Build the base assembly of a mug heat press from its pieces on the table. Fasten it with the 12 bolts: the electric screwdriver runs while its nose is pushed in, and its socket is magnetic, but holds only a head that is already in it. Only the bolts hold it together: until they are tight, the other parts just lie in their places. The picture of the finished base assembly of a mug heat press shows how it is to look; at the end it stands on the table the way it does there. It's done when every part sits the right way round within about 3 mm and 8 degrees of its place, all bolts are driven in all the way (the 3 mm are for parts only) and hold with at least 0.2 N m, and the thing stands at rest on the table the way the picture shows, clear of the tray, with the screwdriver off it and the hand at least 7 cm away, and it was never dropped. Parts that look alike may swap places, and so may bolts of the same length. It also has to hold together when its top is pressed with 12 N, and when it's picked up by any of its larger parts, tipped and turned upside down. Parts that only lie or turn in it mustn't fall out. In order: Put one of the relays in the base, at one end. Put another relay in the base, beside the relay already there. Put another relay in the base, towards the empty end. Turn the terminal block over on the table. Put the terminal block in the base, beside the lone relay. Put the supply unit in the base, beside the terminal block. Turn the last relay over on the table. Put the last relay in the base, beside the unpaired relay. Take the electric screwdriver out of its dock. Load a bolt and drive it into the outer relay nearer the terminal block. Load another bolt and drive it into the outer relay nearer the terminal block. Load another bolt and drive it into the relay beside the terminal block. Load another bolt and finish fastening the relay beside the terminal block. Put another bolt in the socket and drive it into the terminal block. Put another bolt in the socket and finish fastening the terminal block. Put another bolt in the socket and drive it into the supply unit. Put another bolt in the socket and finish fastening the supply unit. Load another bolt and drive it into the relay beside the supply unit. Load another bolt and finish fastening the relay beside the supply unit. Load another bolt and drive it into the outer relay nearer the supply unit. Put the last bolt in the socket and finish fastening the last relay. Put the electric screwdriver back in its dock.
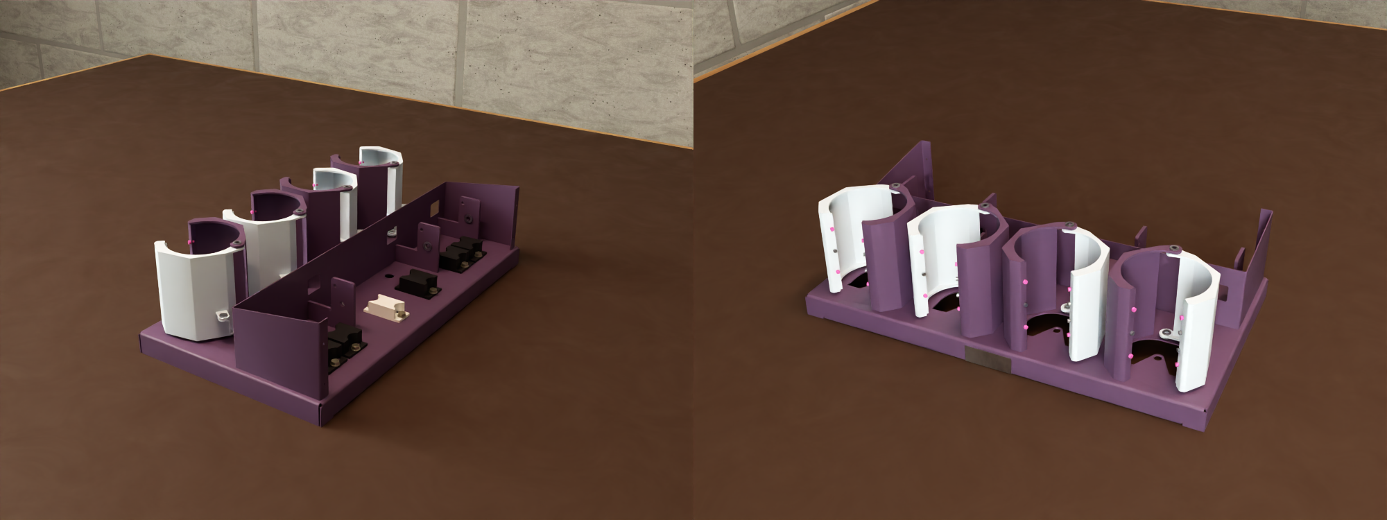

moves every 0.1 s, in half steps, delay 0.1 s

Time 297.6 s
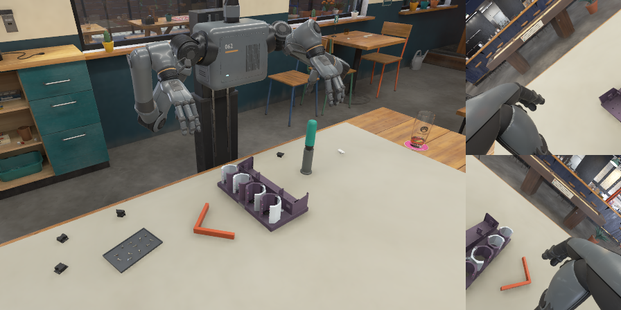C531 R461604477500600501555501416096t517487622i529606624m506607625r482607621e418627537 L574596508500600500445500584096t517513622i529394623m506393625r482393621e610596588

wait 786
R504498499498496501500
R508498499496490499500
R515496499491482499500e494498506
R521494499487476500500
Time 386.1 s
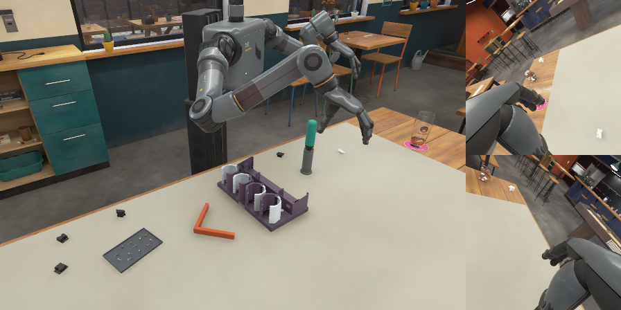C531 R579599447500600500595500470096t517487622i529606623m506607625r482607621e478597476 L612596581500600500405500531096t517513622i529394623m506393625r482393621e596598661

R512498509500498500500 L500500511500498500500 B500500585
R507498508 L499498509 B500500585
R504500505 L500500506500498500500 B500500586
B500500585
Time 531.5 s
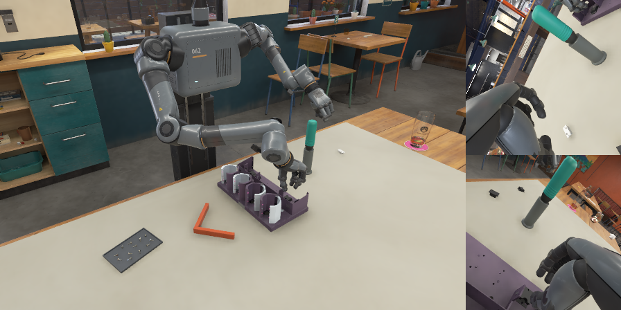C531 R546662469500600499580501560023t517527623i525566625m506566625r487540567e448617487 L600645569541591495478515596014t517476607i526434609m506456574r487460567e535576668

L521482486497540486500t500500501i500497501m500500502r500500501e514490497
L521490486496538489500e530482494
L521494488497536491500e539478491
Re498502501 L523500488497536491500i500498501r500500501e534504488
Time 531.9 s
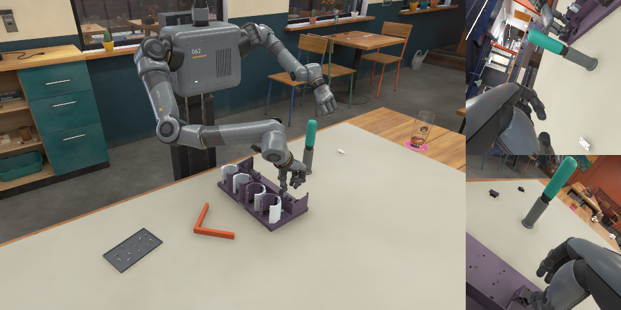C531 R546662469500600499580501560023t517527623i525566625m506566625r487540567e448617487 L605641566546586479510518598010t518473607i526435608m506456574r487460566e538574668

L530508483494542489500e518568479
L534520477490550489500
L534542476488558489500
L536562475486560490500
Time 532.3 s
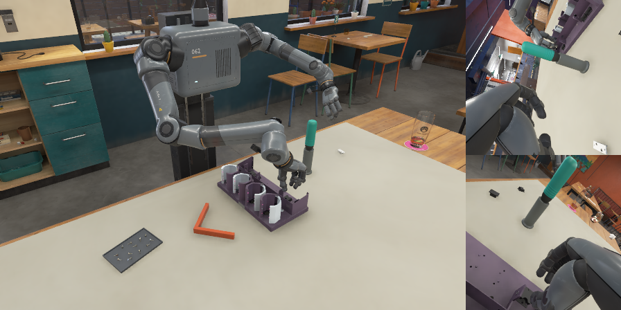C531 R546662469500600499580501560023t517527623i525566625m506566625r487540567e448617487 L611642562544581461541520589012t517474608i526433609m506456575r487460567e543585663

L533582478487554492500
L524594485487548492500
L516594490490538495500
L511584494494526496500
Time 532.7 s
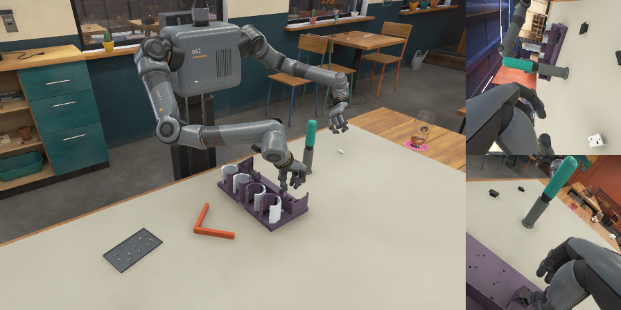C531 R546662469500600499580501560023t517527623i525566625m506566625r487540567e447617487 L618659556528573438574525562012t517474608i526433609m506456575r487460567e554605647

L506564498497516497500e525522457
L502544499500508500500
L503522501
hold
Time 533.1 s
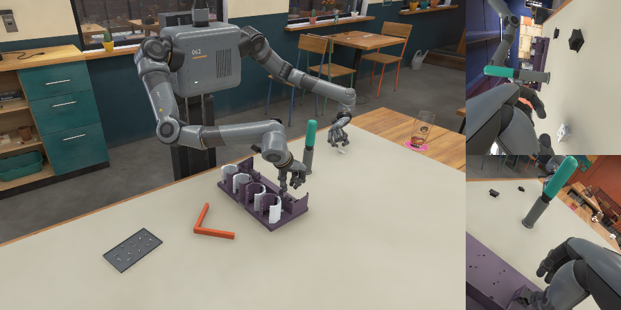C531 R546662469500600499580501560023t517527623i525566625m506566625r487540567e447618487 L619673555520570431583526550012t517474608i526433609m506456575r487460567e560611636

hold
hold
hold
hold
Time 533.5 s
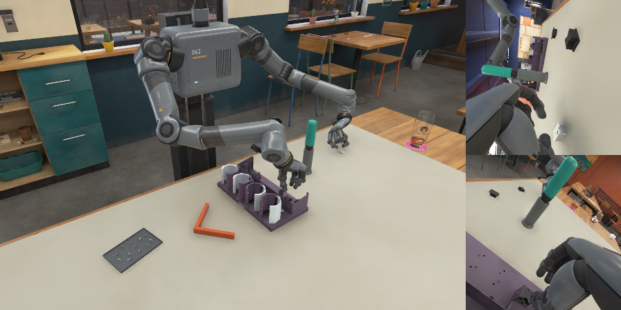C531 R546662469500600499580501560023t517527623i525566625m506566625r487540567e447618487 L619674555520570432583525550012t517474608i526433609m506456575r487460567e560611635

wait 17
L500502500
L503506501
L505512502
L505520502
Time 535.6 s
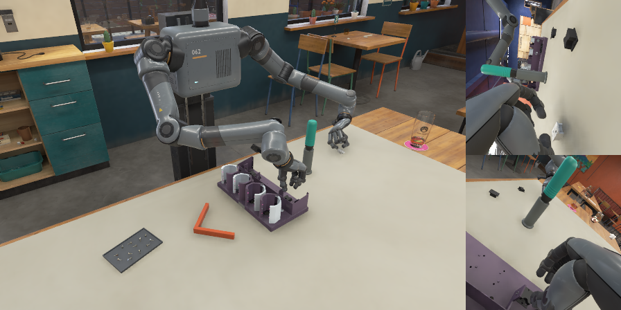C531 R546662469500600499580501560023t517527623i525566625m506566625r487540567e448618487 L619675555520570432583525550012t517474608i526433609m506456575r487460567e560612635

L505526502
L503524501
L500516500
L498510501t500501500
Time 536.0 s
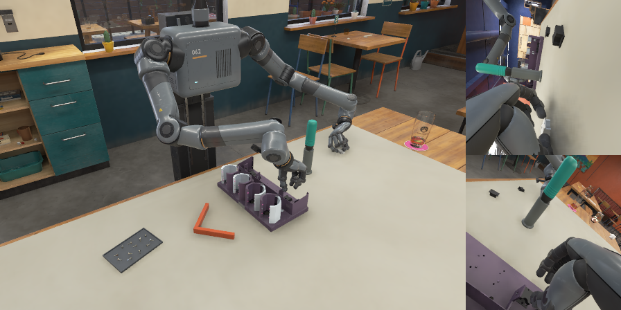C531 R546662469500600499580501560023t517527623i525566625m506566625r487540567e448618487 L620680556520570432583525550012t517473607i526433609m506456575r487460567e561613632

L498510501
L500510500500500500500
hold
Lt502501502i500501500
Lt503499501i500503499m500500499r500500499
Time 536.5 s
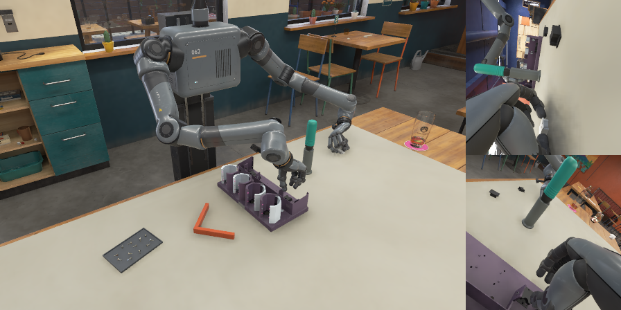C531 R546662469500600499580501560023t517527623i525566625m506566625r487540567e448618487 L620680556521570432583524550012t515473606i526433609m506456575r487460567e561614632

Lt503497500i500505498m500500497r500500497
Lt503497500
Lt503496500i500503499m500500497r500500497
Li500502500m500500497r500500497
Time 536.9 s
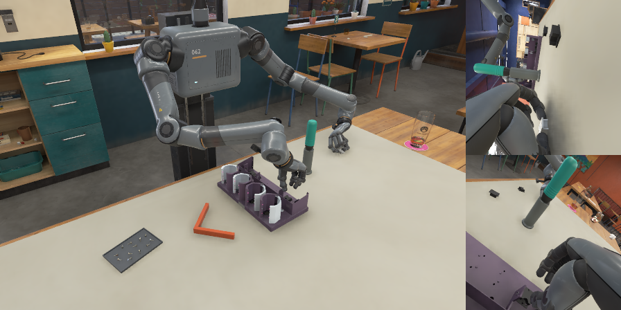C531 R546662469500600499580501560023t517527623i525566625m506566625r487540567e448618487 L620681556521570432583524550007t515471606i525438607m506456572r487460564e561614632

Lm500500497r500500497
L495506498t503497500i500502500m500500497r500500497
Lt503496500m500500497r500500497
Li500502500m500500497
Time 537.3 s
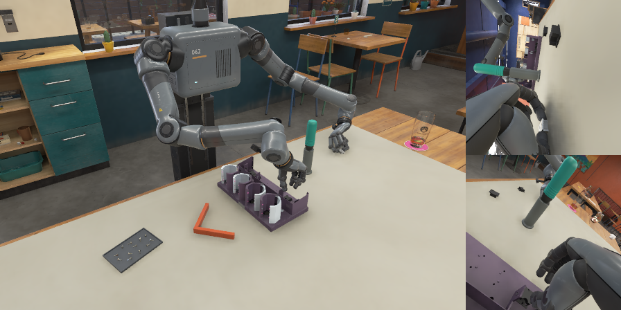C531 R546662469500600499580501560023t517527623i525566625m506566625r487540567e448618487 L620681556521570432583524550005t515469606i525440607m506456569r487460560e561614631

Lm500500497r500499498
Lt502496500i500502500m500500497r500499498
Lm500500497
Li500502500m500499498r500499499
Li500503499
